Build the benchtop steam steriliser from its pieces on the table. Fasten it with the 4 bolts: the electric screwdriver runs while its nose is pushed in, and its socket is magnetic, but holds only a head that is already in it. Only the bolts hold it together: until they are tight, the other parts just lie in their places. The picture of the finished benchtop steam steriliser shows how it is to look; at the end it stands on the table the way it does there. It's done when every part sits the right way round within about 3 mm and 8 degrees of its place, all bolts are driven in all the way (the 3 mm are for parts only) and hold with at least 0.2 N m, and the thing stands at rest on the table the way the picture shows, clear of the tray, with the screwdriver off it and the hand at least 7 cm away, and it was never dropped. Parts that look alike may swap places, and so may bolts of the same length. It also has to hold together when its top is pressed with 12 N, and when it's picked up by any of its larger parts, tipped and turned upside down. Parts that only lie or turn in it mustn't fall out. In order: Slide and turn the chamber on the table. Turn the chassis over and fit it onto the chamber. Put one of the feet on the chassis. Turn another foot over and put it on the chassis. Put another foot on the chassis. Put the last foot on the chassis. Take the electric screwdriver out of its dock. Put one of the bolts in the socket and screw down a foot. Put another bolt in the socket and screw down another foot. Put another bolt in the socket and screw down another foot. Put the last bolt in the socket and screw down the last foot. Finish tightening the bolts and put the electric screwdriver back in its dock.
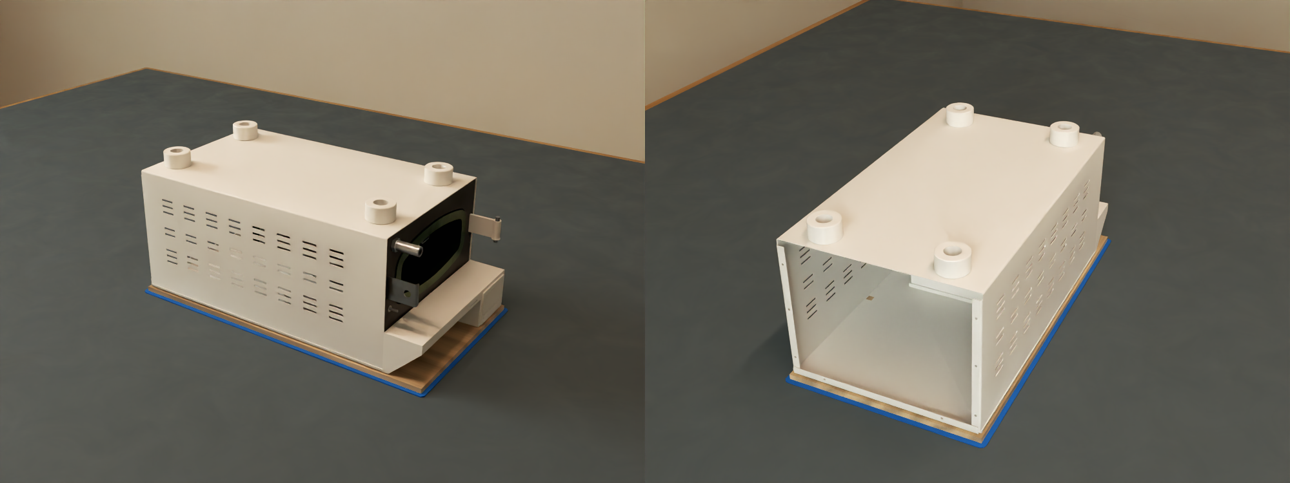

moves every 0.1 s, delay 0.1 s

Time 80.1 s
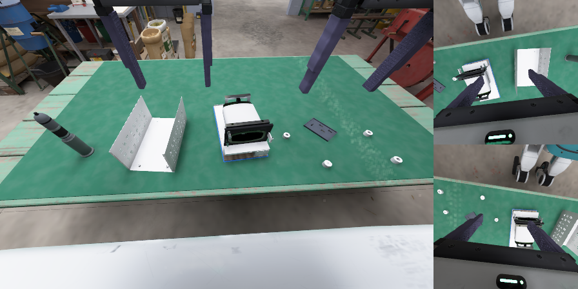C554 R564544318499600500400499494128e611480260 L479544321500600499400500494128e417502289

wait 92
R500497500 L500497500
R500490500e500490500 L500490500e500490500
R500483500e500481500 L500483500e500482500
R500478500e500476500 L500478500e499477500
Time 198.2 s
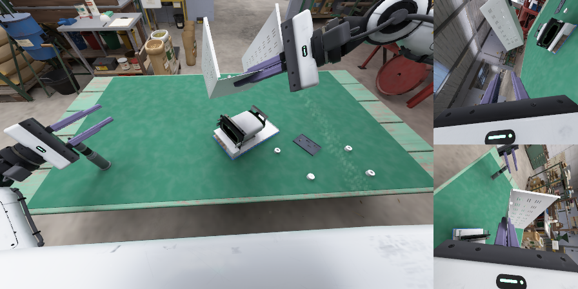C554 R516553340422554530480432571000e627524273 L420573331563499578536589472032e414605222

R517492499489508510500e511503483
R517492500489508510500
R516491500489508510500
R516491499489508510500
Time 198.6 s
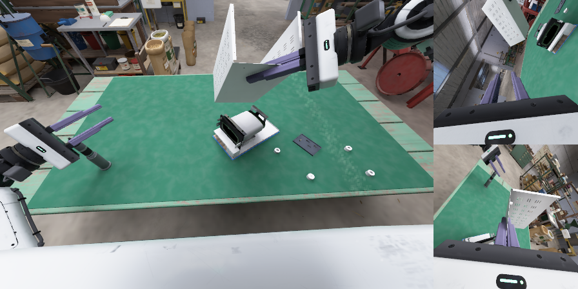C554 R524550340418549530499447585000e631525266 L420573331563499578536589472032e414605222

R517491499489508510500
R517491499489508509500
R517491499489508509500
R516491500489508510500
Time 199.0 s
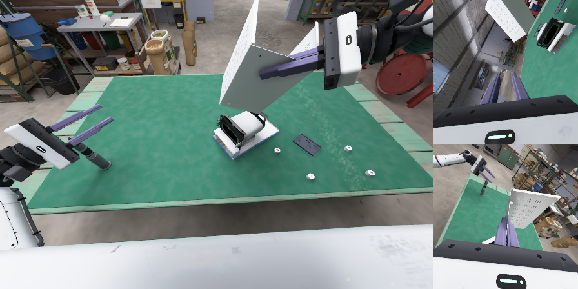C554 R531546340415543531517466592000e634527260 L420573331563499578536589472032e414605222

R516492500488508510500
R516492499488507510500
R517491499489507510500
R517491499489508510500
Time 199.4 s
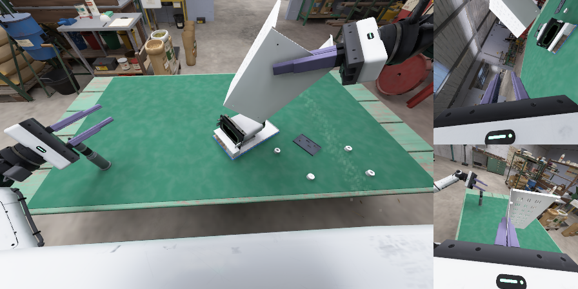C554 R539543339413537533531489594000e637529254 L420573331563499578536589472032e414605222

R518491500488508510500
R518492500488507510500
R518492500488507510500
R518491499488508509500
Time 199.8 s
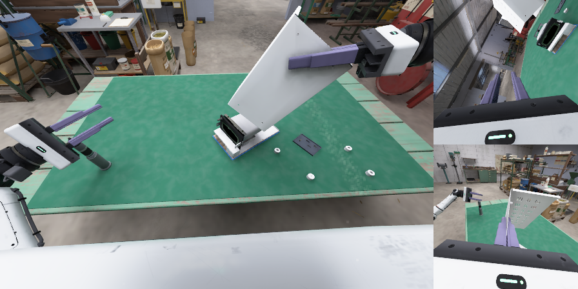C554 R547540339412531536542514590000e638531248 L420573331563499578536589472032e414605222

R518491499489508509500
R518491499489508510500
R518492500488507510500
R517493501488507511500
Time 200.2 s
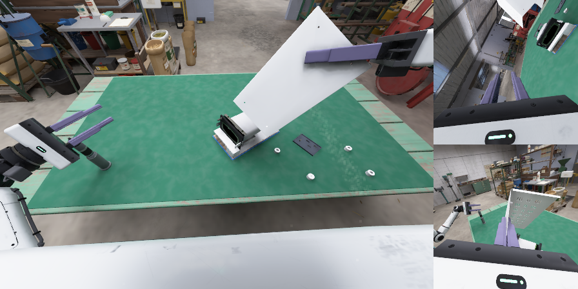C554 R555537339413527541548537579000e640532242 L420573331563499578536589472032e414605222

R517495501489508511500
R517497500488507511500
R517500499488507511500
R518504499489507511500
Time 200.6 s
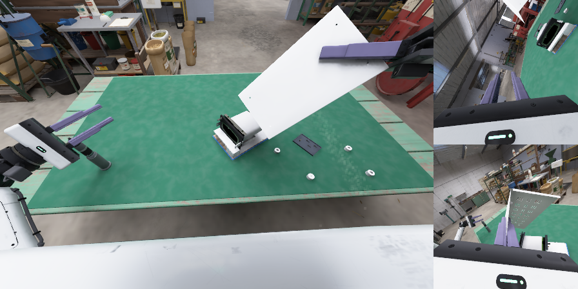C554 R563536340414521546549559564000e640533237 L420573331563499578536589472032e414605222

R518507499489506511500
R520510501489506512500
R520515501489507513500e500506488
R519518500489506513500
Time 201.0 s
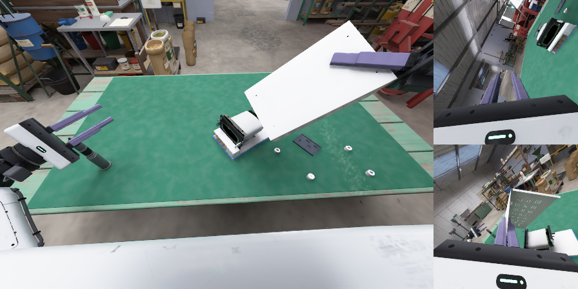C554 R571541340416514552542578547000e641534231 L420572331563499578536589472032e414605222

R518521499489506512500
R518524499489506513500
R519527499489506513500
R519528500489505513500
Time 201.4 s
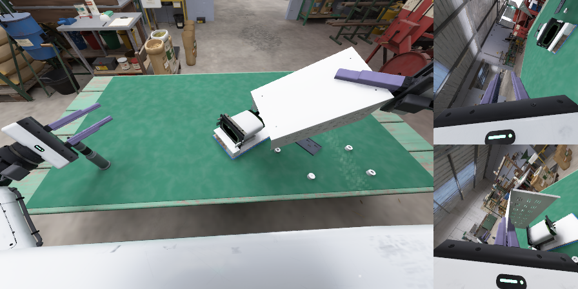C554 R580551340418508557529591529000e641534227 L420572331563499578536589472032e414605222

R518528501489505513500
R518528501489506514500
R518528500489506514500
R517526500489505513500
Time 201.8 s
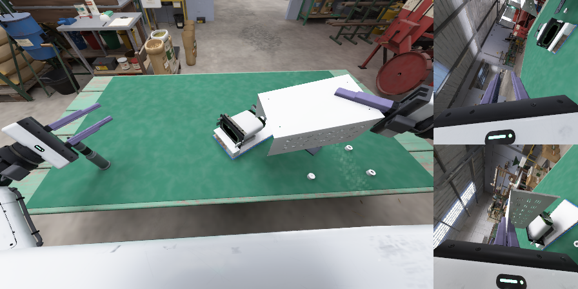C554 R588564341423502563511599511000e641535228 L420572331563499578536589472032e414605222

R514521500491504510500
R510515500494503507500
R506508500496502505500
hold
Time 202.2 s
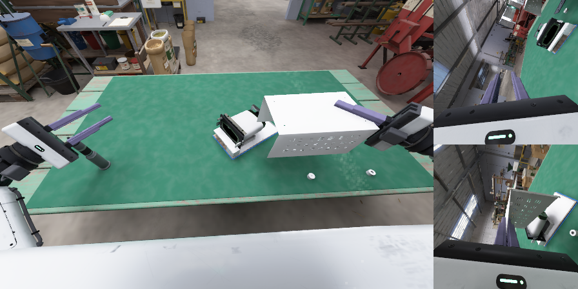C554 R593572341426501567501600500000e641535230 L420572331563499578536589472032e414605222

R500499500500500502500
R499498500
hold
hold
hold
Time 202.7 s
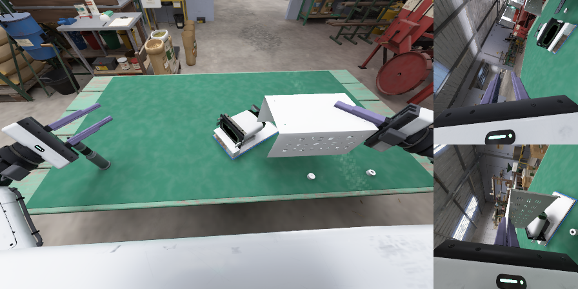C554 R593572341426501567501600500000e641535230 L420572331563499578536589472032e414605222

R501498499 L501500500 B499500497
R505498496500501502500 L504500503500501500500 B496500487
R512498490500503502500 L512499507500503500500 B492500474
R520498484501504502500 L519498511500505500500 B488500460
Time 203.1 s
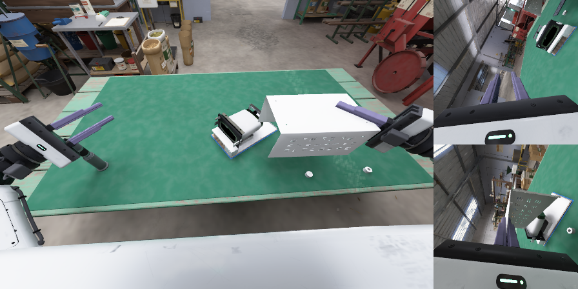C554 R596572339427501569500600499000e641534227 L422572333564499577535589471032e414605223

R523498481501505502500 L523499513500505500500 B484501449
R523499481500506502500 L523500513500505500500 B481501440
R518498483500505502500 L520500510500504500500 B479501433
R515498486500503501500 L516499508500503500500 B478502429
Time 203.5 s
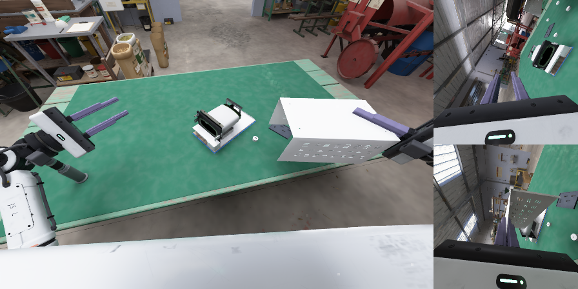C554 R606572331434500575500600500000e639533223 L433572339570499571533589468032e413605228

R510498490500502501500 L511499506500502500500 B478502428
R504498495 L505500503500501500500e504501506 B479501429
R500498500 L500501500 B480501434
R496499505500499502500 L495500498500499500500 B482501441
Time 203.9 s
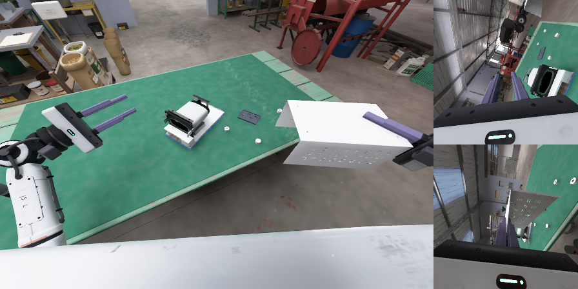C554 R608572329435500576500600500000e639533215 L435572341572499570532589468032e415605232

R489498509500498502500 L488500494500498500500 B485501451
R484498513500496501500 L483501491500497500500 B488501462
R480498516500495501500 L480501489500496500500 B492500475
R477498518501495502500 L477500487500495500500 B497500488
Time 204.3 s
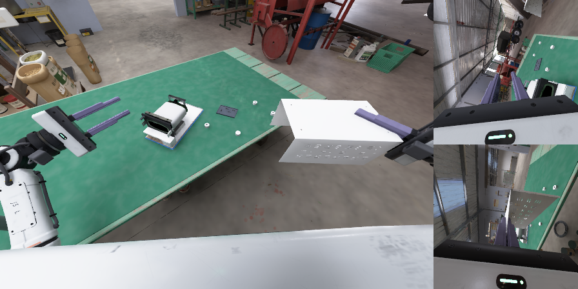C554 R601572335430500571500600500000e640533222 L427572336567499574534589470032e414605228

R478498517501495502500 L478500487500495500500 B506500491
R487499510 L487501493 B520500481
R504500498500501501500 L504501504500501500500 B535499464
R518501488500504502500 L518501513500504500500 B547498451
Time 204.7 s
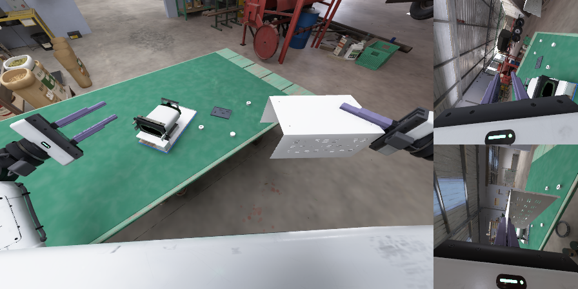C554 R597572338428500569500600500000e641534227 L424572334565499576535589471032e414605225

R521500484499505502500 L522500515500505500500 B553497445
R515499486500504501500 L516500511500504500500 B553497446
B547498451
R497498502500499502500 L496500497500499500500 B536499462
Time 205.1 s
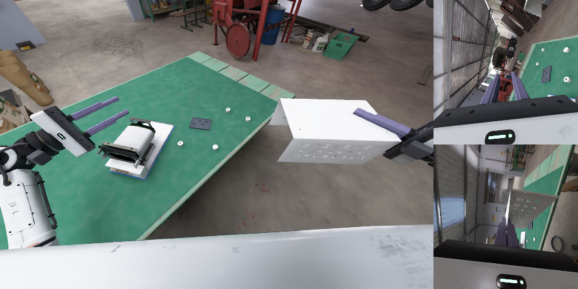C554 R604572332432500574500600500000e640533219 L430572338570499572533589469032e413605229

R488497509500497502500 L487499490500497500500 B521499477
R479497515500495502500 L480499484500495500500
R477496516501494502500 L477499482500494500500
R481496513501496501500 L481499486500495500500e503501488 B499500500
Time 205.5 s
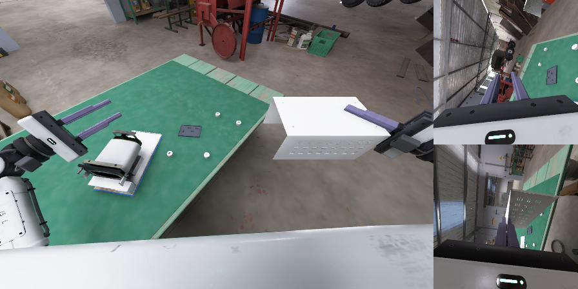C554 R596572339427500569500600500000e640534228 L423572333565499576535589471032e413605224

R490498507500498501500 L490499494 B502500497
L498500500 B504500496
R501499499 L501500501 B506500495
R502498498 B506500494
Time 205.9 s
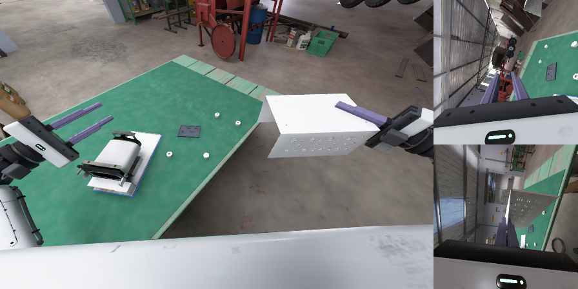C554 R594572340426500567500600500000e641534230 L421572332563499578536589472032e414605223

R502499499500501502500 L502500501 B507500493
B507500493
R501498499501501501500 L501500501 B508500492
R501498498 L501500501 B508500491
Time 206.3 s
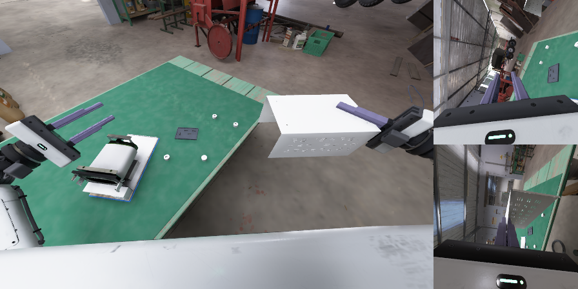C554 R595572340427500568500600500000e641534229 L421572332563499577536589472032e414605223

R501498498 L501500501500501500500 B509500491
L501500500 B509500491
R501498500500500502500 L501500500 B510500490
R501498499 L501500500 B510500489
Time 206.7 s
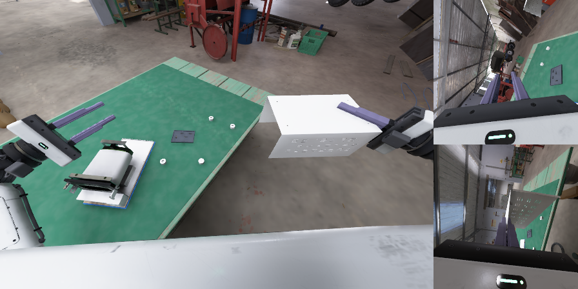C554 R595572340427500568500600500000e641534229 L422572333564499577535589471032e414605223

R501498499 L501500500 B510500489
R501498499 B510500489
L500500500 B511500489
B511500489
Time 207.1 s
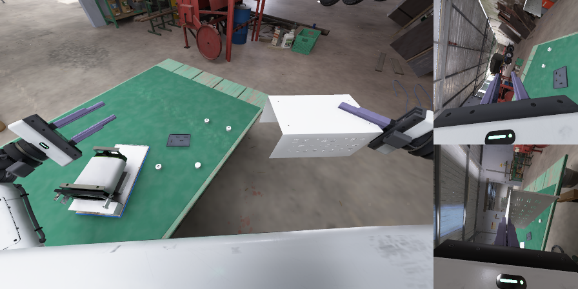C554 R596572339427500568500600500000e641534228 L422572333564499577535589471032e414605223

B510500489
B510500490
B510500490
R499499500 B510500490
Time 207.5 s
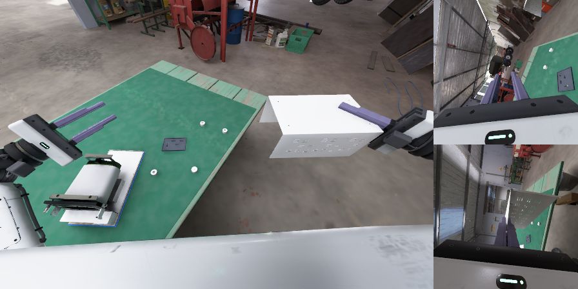C554 R596572339427500568500600500000e641534228 L422572333564499577535589471032e414605223

B509500490
R499498500 L499500499 B508500491
R499498500 L499500498 B508500492
R498498501 L498500498 B507500493
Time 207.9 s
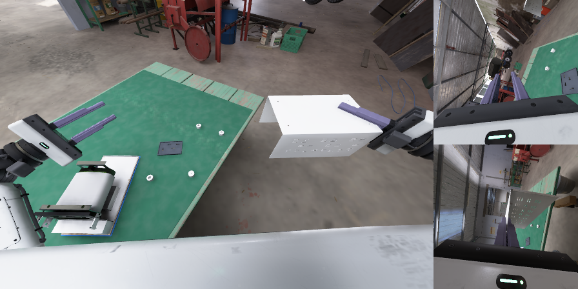C554 R595572339427500568500600500000e641534229 L422572333564499577535589471032e414605223

B506500493
R498498501 L499499499 B506500494
L499499498 B505500495
R498498501500499502500 L498500499500499500500 B504500496
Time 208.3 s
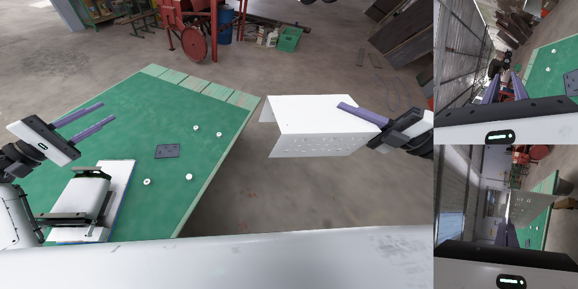C554 R595572340427500568500600500000e641534229 L421572332564499577535589471032e413605223

R497498501 L498500498 B503500497
L498500498
R498498501 L498500499 B501500499
R498498501500499501500 L498500498
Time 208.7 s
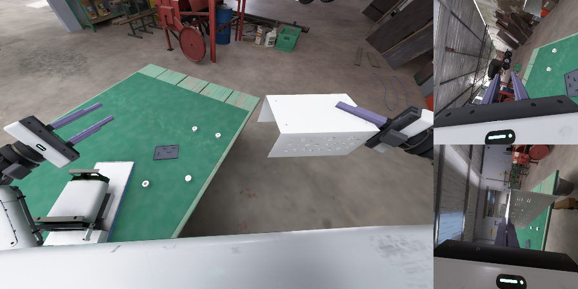C554 R594572341426500568499600500000e641534230 L421572332563499577536589472032e414605222

L499500499500499500500
R498498500 L498500499
hold
hold
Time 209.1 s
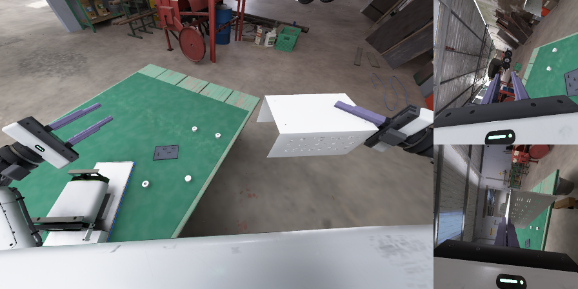C554 R593572341426500567500600500000e641534230 L420572331563499578536589472032e414605222

hold
R500499500
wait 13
R500499500
hold
hold
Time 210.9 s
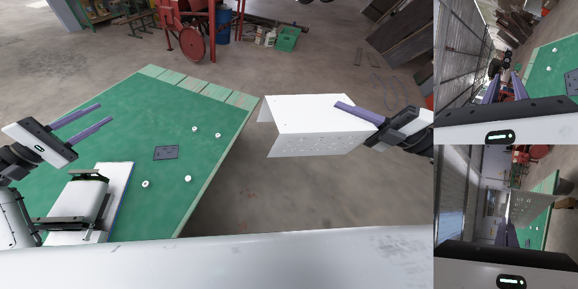C554 R593573341426500567500600500000e641534231 L420572331563499578536589472032e414605222

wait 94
R499498500 L499500499 B500500502
R497498501 L497500498 B500500507
R494498503500499502500 L494500496500499500500 B500500512
R491498506500498502500 L492500494500498500500 B500500517
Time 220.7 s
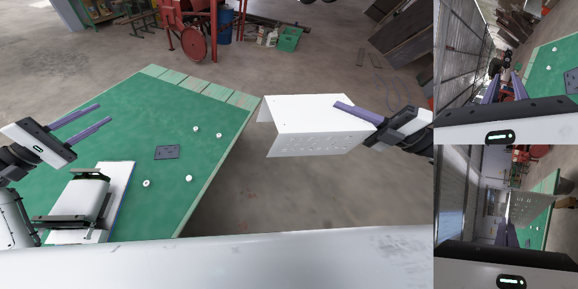C554 R592573342425500567500600500000e640534232 L419572330562499578536589472032e413605221

R490498506500497501500 L492500494500498500500 B500500521
R490498506 L492500494500498500500 B500500526
R490498506501498502500 L491500493500498500500 B500500531
R488498506501497502500 L491500492500497500500 B500500536
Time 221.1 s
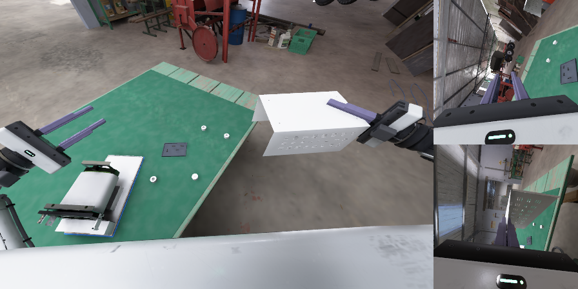C554 R588572345423500564500600500000e640535236 L415572328559500580537589473032e413605218

R489499506 L491500493 B500500541
R490498506500498501500 L492500494500498500500 B500500545
R491498505 L491500494500498500500 B500500549
R491498505500498502500 L492500494500498500500 B500500553
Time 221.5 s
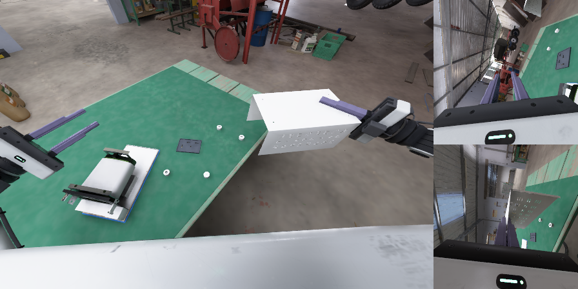C554 R583573347421500561500600500000e640536240 L411572325556500583538589474032e414605215

R491498505500498502500 L493500494500498500500 B500500557
R492498505 L493500494 B500500560
R492498504500499501500 L494500494501499500500 B500500564
R492498503500498501500 L494500494501498500500 B500500567
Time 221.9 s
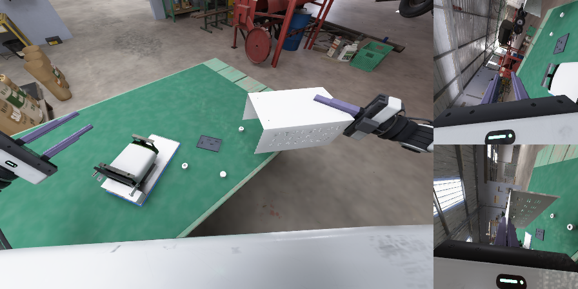C554 R580573350420500559500600499000e639536243 L408572322555500584538589476032e414605213

R492498503 L494499494500498499500 B500500570
R493498503501499502500 L495499495 B500500573
R494498503501499502500 L495500496500499500500 B500500575
R494498503500499502500 L495500496 B500500577
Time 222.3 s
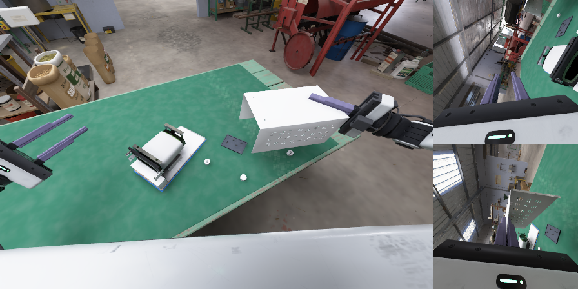C554 R577573351418500557500600500000e639537246 L406572320553499585539589476032e415605212

R495498502500499501500 L496500496500499500500 B500500580
R495498502500499501500 L496500496500499500500 B500500581
R496498502 L497500497500499500500 B500500582
R497498501 L498500498500499500500 B500500583
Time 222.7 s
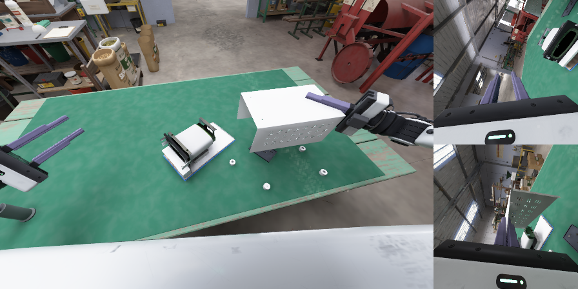C554 R575573352417500556500600500000e638537248 L404572318551500586539589477032e415605210

R497498500500499502500 L498500498 B500500584
R497498500 L498500498 B500500585
L498500498e503502502 B500500585
R499498500 B500500585
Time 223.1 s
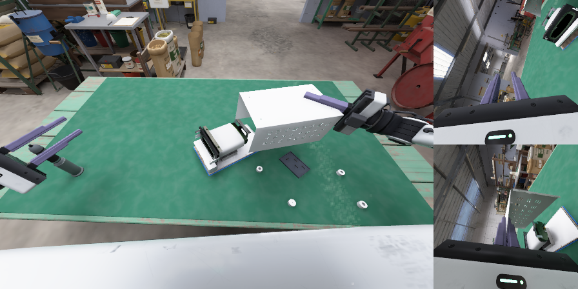C554 R574573353417500555500600500000e638537249 L404572318551500586539589477032e415605210

B500500584
R501498499 L500500501 B500500583
L501500501 B500500582
R502499498500501501500 L502500501 B500500581
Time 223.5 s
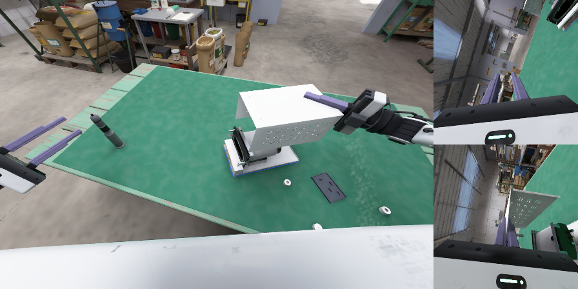C554 R574573353417500555500600500000e638537249 L404572318551500586539589477032e416605211

R502498498 L502500501 B500500579
R503498498 L502500502 B500500577
R503498498 L503500503500501500500 B500500575
R504498497500501502500 L504500503 B500500573
